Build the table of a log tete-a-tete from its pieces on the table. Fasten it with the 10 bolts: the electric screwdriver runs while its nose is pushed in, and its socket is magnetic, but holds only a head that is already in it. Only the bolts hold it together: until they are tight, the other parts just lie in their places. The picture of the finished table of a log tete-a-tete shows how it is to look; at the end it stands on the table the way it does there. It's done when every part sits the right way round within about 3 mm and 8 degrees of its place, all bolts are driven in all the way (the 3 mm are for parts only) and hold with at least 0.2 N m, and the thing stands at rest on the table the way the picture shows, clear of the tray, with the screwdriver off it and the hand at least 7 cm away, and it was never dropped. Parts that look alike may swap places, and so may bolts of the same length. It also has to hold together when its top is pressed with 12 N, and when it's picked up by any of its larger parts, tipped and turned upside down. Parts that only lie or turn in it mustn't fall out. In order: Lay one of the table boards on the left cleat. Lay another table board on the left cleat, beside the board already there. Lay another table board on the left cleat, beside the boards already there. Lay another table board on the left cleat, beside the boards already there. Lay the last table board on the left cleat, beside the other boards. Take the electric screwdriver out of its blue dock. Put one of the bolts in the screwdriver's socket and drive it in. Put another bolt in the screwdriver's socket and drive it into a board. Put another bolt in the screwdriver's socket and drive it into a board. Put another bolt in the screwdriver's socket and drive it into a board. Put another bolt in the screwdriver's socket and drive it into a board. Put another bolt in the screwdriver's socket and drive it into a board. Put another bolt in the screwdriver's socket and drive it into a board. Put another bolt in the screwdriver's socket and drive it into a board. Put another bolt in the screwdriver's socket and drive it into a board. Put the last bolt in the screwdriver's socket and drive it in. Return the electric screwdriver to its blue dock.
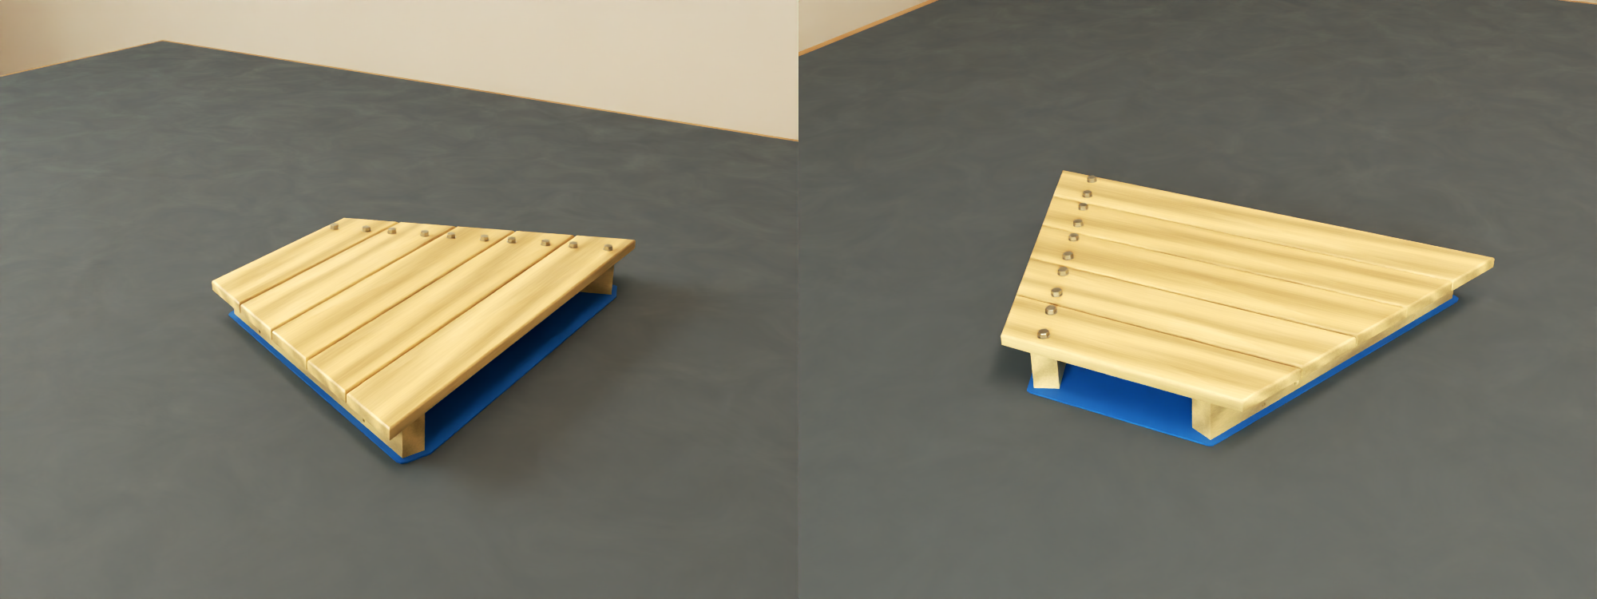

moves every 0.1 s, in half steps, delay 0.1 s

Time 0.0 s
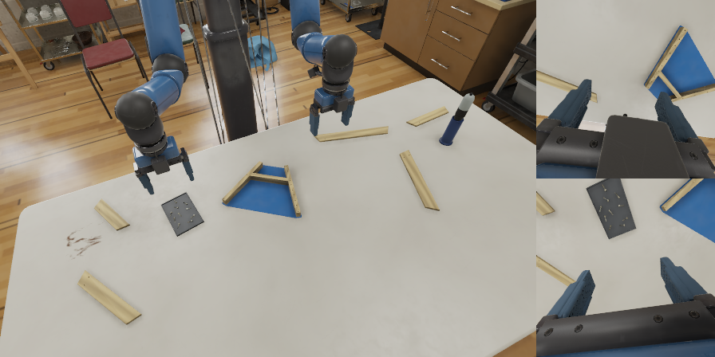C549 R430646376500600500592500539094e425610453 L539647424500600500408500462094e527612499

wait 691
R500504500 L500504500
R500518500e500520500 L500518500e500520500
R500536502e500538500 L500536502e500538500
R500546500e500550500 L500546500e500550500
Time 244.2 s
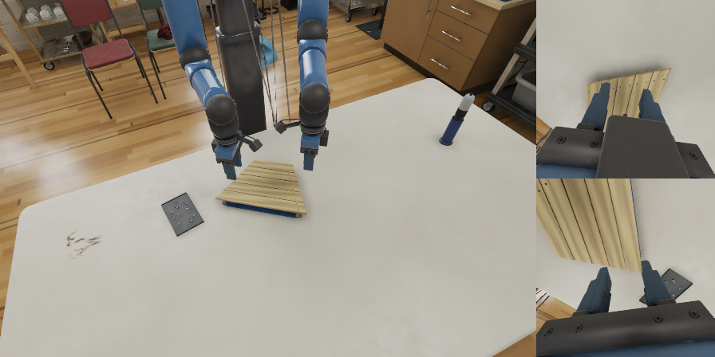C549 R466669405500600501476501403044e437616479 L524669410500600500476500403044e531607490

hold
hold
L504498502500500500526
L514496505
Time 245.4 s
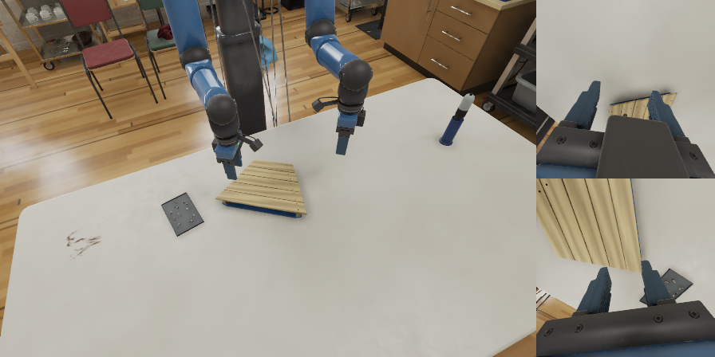C549 R466669405500600501476501403044e437616479 L552660421499600499472499404070e538611499

L584476534
L584476534500504500500
L586478536
L588484538502504498500
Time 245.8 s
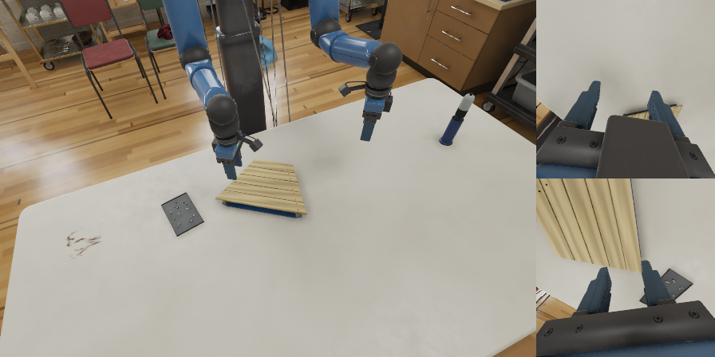C549 R466669405500600501476501403044e437616479 L571654429499600499469499405070e543612502

L590486538502504498500
L590486536500504500500
L590488536500504500500
L588488538500504498500
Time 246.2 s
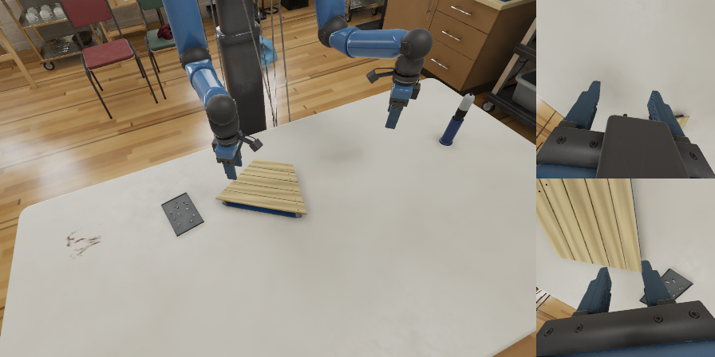C549 R466669405500600501476501403044e437616479 L591651438499600499466499406070e549611504

L588490536500504498500
L590492534
L590494534502504500500
L590494534
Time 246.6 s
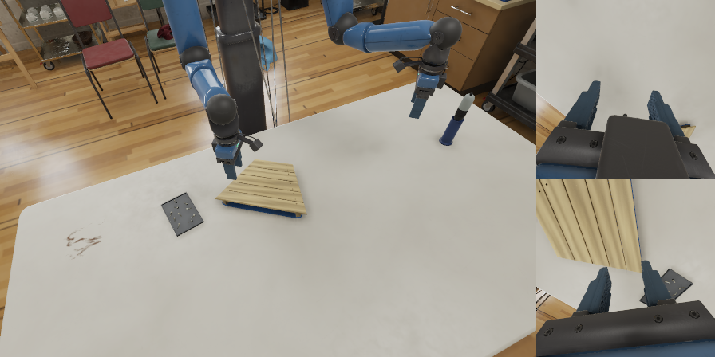C549 R466669405500600501476501403044e437616479 L611649446499600499463499407070e557609503

L590494534500504498500
L590496534500504498500
L588498536500504498500
L586498536500504498500
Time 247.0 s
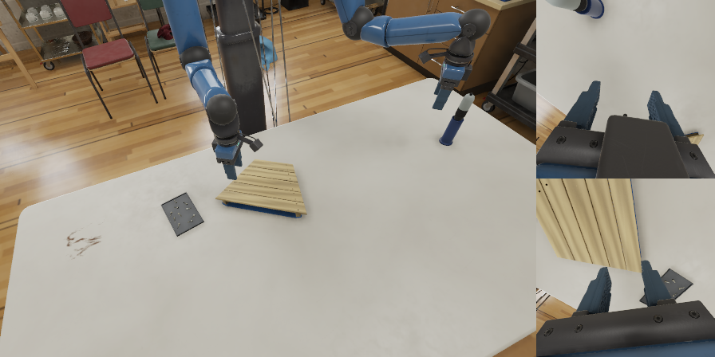C549 R466669405500600501476501403044e437616479 L631649454499600500460499408070e568605502

L584496534500504500500
L586498534500504500500
L582500532
L572498531500502498500
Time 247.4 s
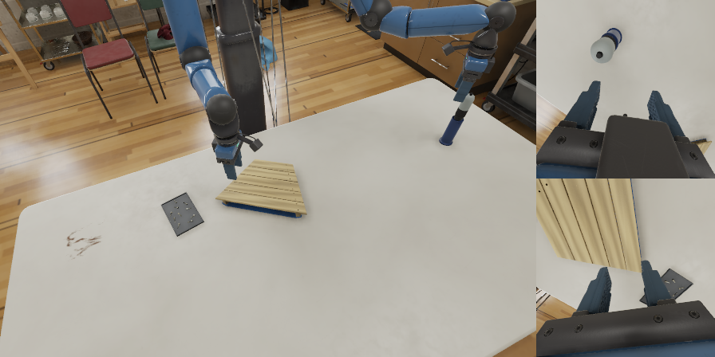C549 R466669405500600501476501403044e437616479 L650649462499600500457499410070e580598501

L555498523500504498500
L537498514
L520498507
hold
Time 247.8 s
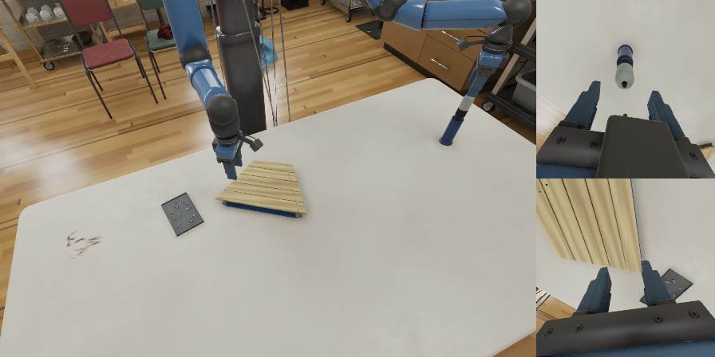C549 R466669405500600501476501403044e437616479 L661649466499600500456499410070e589592502

hold
hold
hold
hold
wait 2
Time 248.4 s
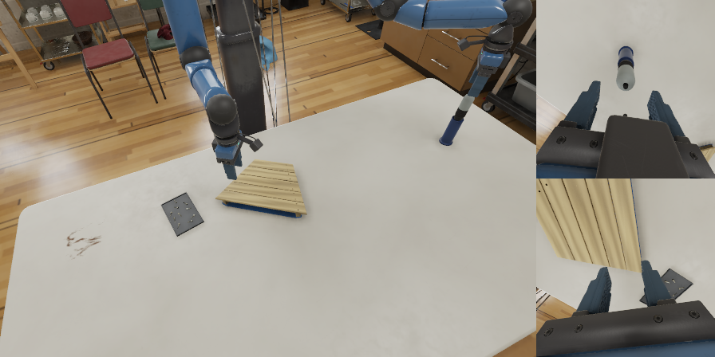C549 R466669405500600501476501403044e437616479 L662648466500600500456500410070e590591502

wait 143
L500500500
L500506500
L500516500
L498530500
L498542500
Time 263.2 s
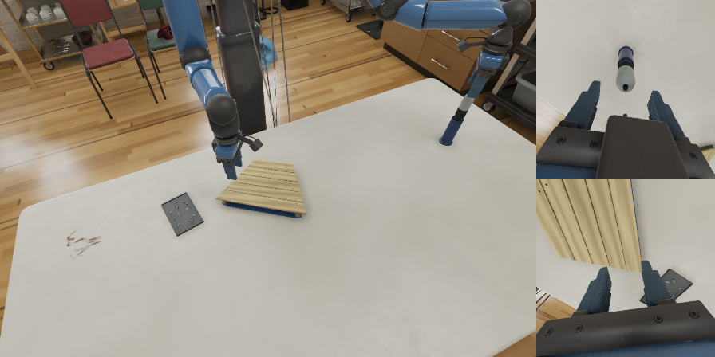C549 R466669405500600501476501403044e437616479 L662650466500600500456500410070e590591502

L502554500
L504560498
L502558500
L500550502
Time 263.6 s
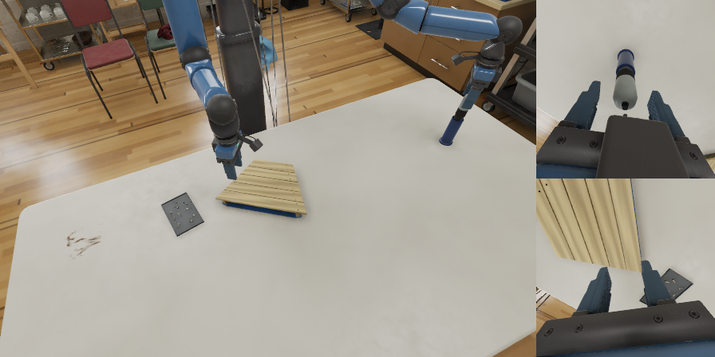C549 R466669405500600501476501403044e437616479 L662662466499600500456499410070e591590501

L500536502
L500524500
L500514498
L500508498
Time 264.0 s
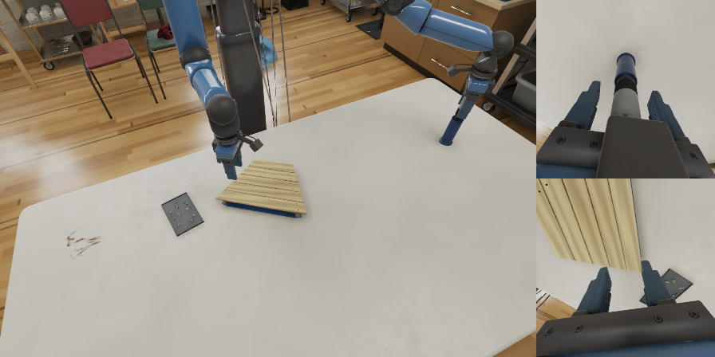C549 R466669405500600501476501403044e437616479 L662671466500600500456499410070e594587500

hold
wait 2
L500500502500500500460
L500500500500500500460
L500498500500500500460
